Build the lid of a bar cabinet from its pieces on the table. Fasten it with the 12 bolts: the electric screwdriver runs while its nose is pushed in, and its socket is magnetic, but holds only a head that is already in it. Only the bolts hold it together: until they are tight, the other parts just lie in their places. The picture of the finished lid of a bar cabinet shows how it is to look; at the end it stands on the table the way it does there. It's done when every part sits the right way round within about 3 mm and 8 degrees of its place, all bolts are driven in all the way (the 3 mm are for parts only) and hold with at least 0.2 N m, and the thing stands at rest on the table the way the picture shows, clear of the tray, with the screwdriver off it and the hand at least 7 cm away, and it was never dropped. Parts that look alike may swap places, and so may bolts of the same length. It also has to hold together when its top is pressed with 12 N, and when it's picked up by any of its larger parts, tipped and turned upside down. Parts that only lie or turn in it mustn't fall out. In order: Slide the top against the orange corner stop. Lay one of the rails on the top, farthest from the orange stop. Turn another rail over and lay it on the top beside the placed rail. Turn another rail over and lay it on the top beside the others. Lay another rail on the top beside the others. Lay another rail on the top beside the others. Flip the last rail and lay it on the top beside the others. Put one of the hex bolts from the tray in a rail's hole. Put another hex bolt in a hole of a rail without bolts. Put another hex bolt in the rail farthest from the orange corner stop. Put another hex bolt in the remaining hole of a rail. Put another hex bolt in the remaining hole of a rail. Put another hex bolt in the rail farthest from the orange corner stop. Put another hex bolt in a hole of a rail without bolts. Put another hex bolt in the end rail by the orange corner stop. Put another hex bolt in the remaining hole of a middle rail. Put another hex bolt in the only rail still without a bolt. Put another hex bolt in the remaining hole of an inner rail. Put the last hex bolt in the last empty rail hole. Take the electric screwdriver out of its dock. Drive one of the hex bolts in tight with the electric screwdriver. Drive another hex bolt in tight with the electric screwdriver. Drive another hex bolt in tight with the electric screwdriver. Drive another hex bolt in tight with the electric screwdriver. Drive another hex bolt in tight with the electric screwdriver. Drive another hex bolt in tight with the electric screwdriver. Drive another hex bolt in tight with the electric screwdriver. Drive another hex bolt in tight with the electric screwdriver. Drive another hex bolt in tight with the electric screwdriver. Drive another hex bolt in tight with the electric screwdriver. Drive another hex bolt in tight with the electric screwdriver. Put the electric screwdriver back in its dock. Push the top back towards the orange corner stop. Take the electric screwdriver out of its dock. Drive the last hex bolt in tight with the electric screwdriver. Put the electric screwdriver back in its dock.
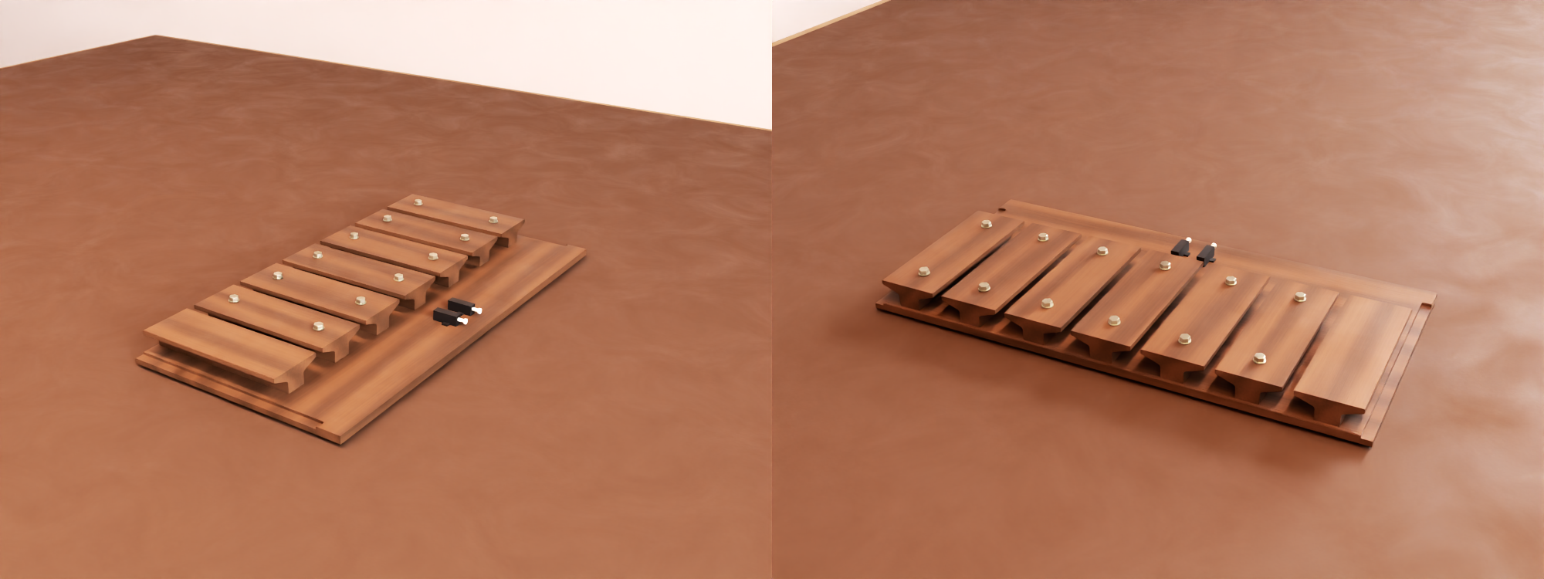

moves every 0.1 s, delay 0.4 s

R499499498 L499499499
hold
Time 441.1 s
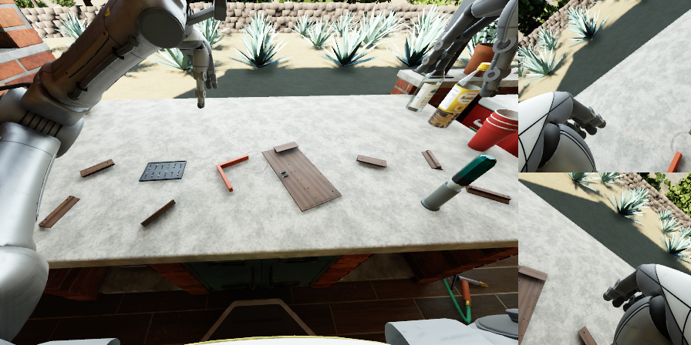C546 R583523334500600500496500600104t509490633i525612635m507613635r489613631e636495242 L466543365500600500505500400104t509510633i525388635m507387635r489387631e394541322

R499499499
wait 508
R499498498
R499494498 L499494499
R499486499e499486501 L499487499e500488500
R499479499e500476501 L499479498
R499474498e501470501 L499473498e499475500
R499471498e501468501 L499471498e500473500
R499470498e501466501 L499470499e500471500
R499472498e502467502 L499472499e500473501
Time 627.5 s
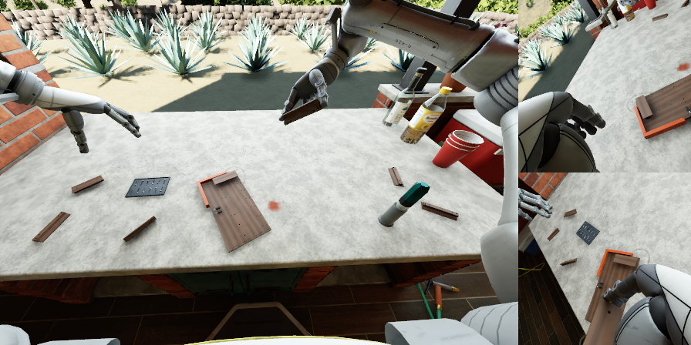C546 R526550356476538411437564544099t509493634i526609636m507608636r489547560e608524320 L399568346500600500427500432104t509510633i525388635m506387635r489387632e346532251

Rt498516502
Rt498516502
Rt498516502
Rt498516502
Rt497516502
Rt497516502
Rt497516502
Rt497516502
Rt497516502
Rt497516502
Rt497516502
Rt497516502
Rt497516502
Rt497516502
Rt497516502
Rt497516502
Rt497516502
Rt497516502
Rt497516502
Rt497516502
Rt497516502
Rt497516502
Rt497516502
Rt497516502
Rt497516502m500494500
Rt497516502
Rt497516503i500496501
Rt497516503
Rt497516502
Rt497516502m500494501
Rt497515502
Rt497515502i499496501
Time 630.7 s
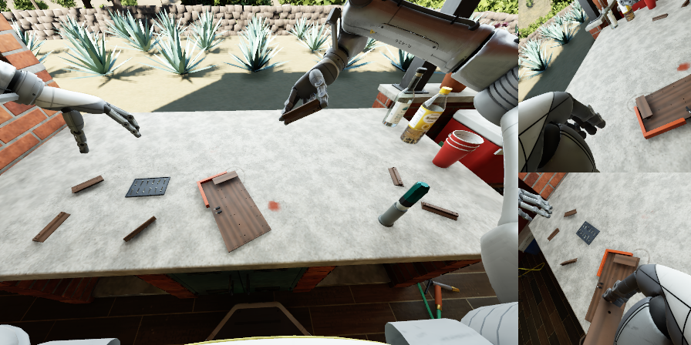C546 R526550356476538411437564544099t509493634i526609636m507608635r489547560e608524320 L399568346500600500427500432104t509510633i525388635m506387635r489387632e346532251

Rt497515502
Rt497515502
Rt497515502
Rt497515502
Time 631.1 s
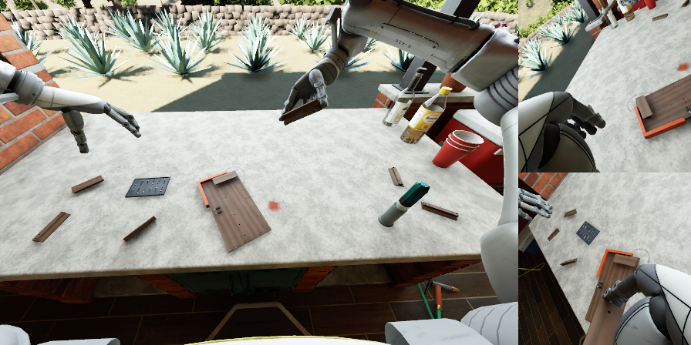C546 R526550356476538411437564544099t509494634i526609636m507608636r489547560e608524320 L399568346500600500427500432104t509510633i525388635m506387635r489387632e346532251

Rt497515502
Rt496515502
Rt496515502
Rt496515502
Rt496515502
Rt496515502
Rt496515502i500496501
Rt496515502
Rt496515502
Rt496515502
Rt496515502
Rt496515502
Rt496515502
Rt496515502
Rt496515502
Rt496515502
Rt496515502
Rt496515502
Rt496515502
Rt496515502
Rt496515502
Rt496515502
Rt496515502
Rt496515502
Rt496515502
Rt496515502
Rt496515502
Rt496515502
Rt496515502
Rt496515502
Rt496515502
Rt496515502
Rt496515502
Rt496515502
Rt496515502
Rt496515502
R501500499501500500500t496515502
R500503500504499500500t496515502
R499506502507498500500t496515502e497498501
R498509503510498499500t496515502
R497511503511498499500t496515502
R497514503513497499500t496515502
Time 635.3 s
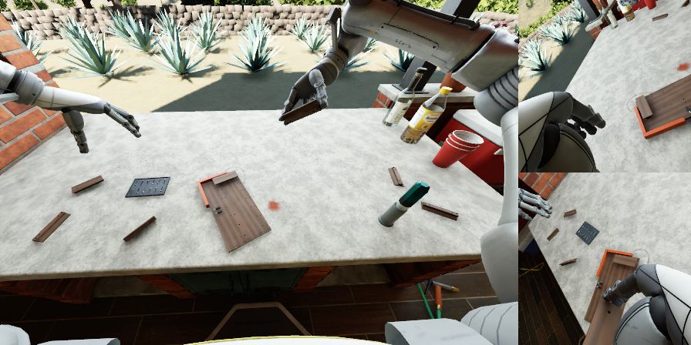C546 R525551356476540411437563545099t509494634i526609636m507608636r489547560e609524320 L399568346500600500427500432104t509510633i525388635m506387635r489387632e346532251

R497517505516496499500t496515502
R496519505518495499500t496515502
R496520505518495499500t496515502
R496521506517496499500t496515502
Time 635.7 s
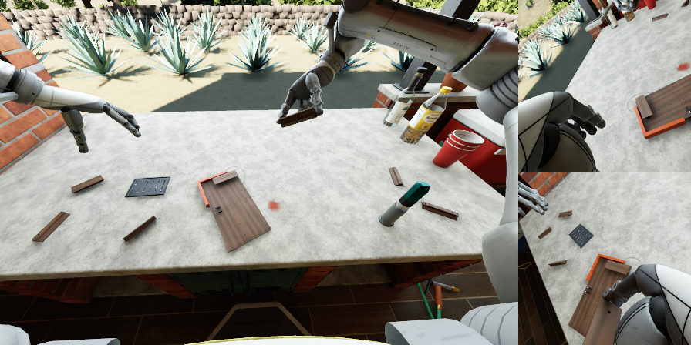C546 R524555358480552417436557552099t509494634i526609636m507608636r489547560e609523320 L399568346500600500427500432104t509510633i525388635m506387635r489387632e346532251

R496522506517496499500t496515502e502503499
R495525506517495499500t496515502i499496501
R494527505517495499500t496515502
R495529506517494499500t496515502
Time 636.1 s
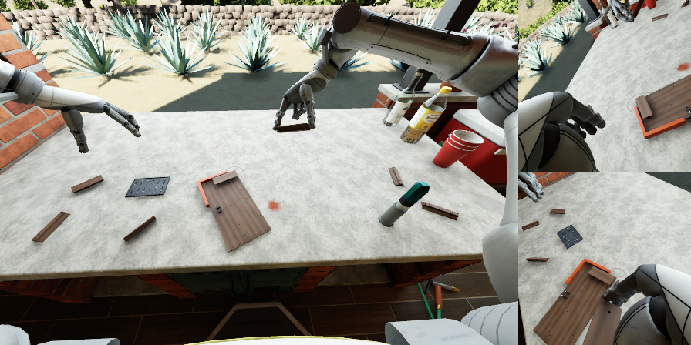C546 R522565362487572432432543559099t509494634i526609636m507608636r489547560e610525320 L399568346500600500427500432104t509510633i525388635m506387635r489387632e346532251

R496531506517494500500t496515502
R495533507517494500500t496515502
R495536507517494500500t496515502
R494540508516493500500t496515502e500520504
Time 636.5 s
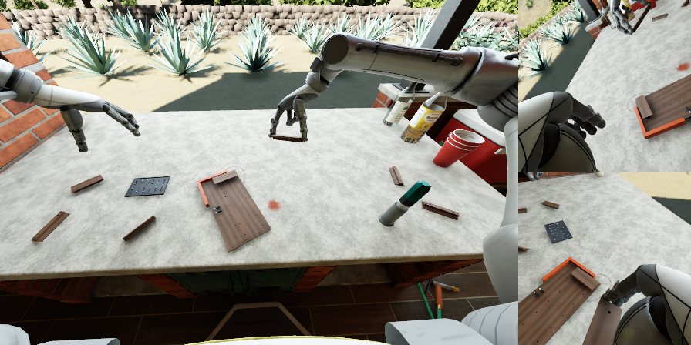C546 R520577366493587452428529563099t509494634i526609636m507608636r489547560e611526319 L399567346500600500427500432104t509510633i525388635m506387635r489387632e346532252

R493544510515492500500t496515502
R493546511514492500500t496515502
R493548511513493501500t496515502
R494547510511493501500t496515502i500496501
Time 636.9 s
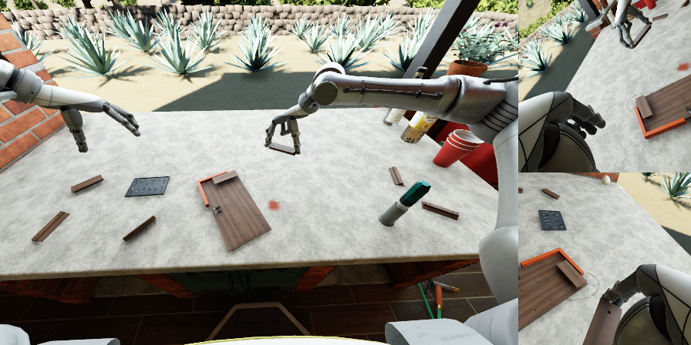C546 R518592371497597474422514561099t509494634i526609636m507608636r489547560e613533320 L399567346500600500427500432104t509510633i525388635m506387635r489387632e346532252

R495546507509493501500t496515502e492530505
R496541506506495500500t496515502
R498534504503498500500t496515502
R500524502t496515502
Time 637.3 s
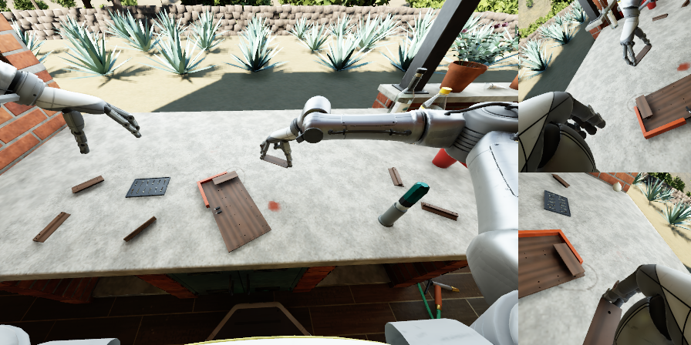C546 R514614377499600493415503553099t509494634i526609636m507608636r489547560e611546322 L399568346500600500427500432104t509510633i525388635m506387635r489387632e346532251

R501514500501500501500t496515502
R501506499t496515502
Rt496515502
Rt496515502
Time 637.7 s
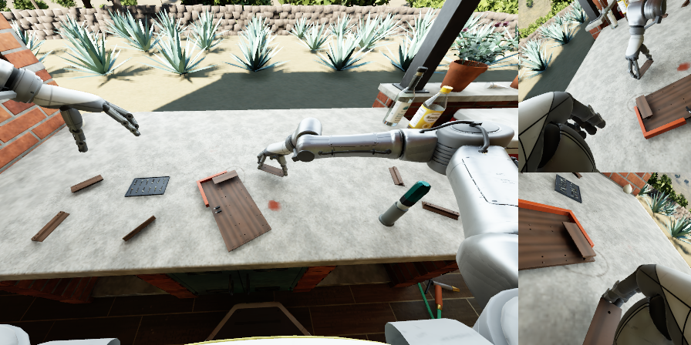C546 R512629379499600500412499547099t509494634i526609636m507608636r489547560e608556323 L399567346500600500427500432104t509510633i525388635m506387635r489387632e346532251

Rt496515502
Rt496515502
R501500499t496515502
R501501499t496515502
R500503499t496515502
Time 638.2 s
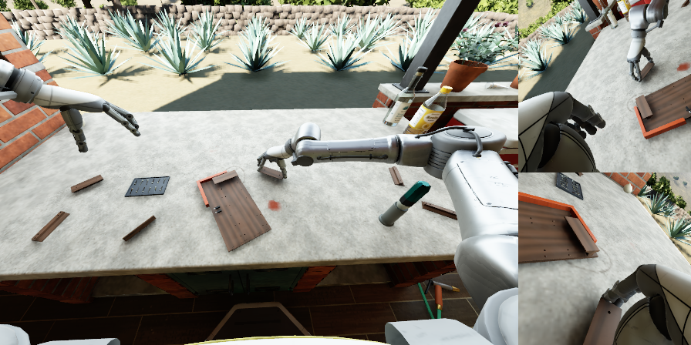C546 R512632380498600501412498547099t509494634i526609636m507608636r489547560e608559323 L399567346500600500427500432104t509510633i525388635m506387635r489387632e346532251

R500503500t496515502
R500502499t496515502
R500502499t496515502
R501499499t496515502
Rt496515502
